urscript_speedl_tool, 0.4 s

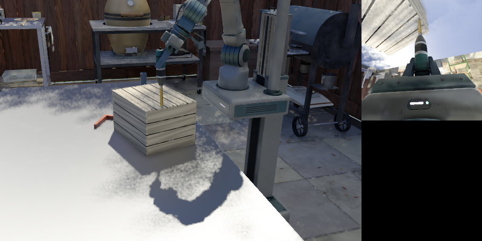R -74 303 1296, -56 83 -5, 7 -1 -100, 34. Base. Camera 662, 1 37 93, 100 -2 0

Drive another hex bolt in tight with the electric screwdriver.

speedl(in_tool([0.010, 0.000, 0.014, 0.00, 0.00, 0.00]), a=5)
rq_move(255)
set_base([0.000, 0.000, 0.000])
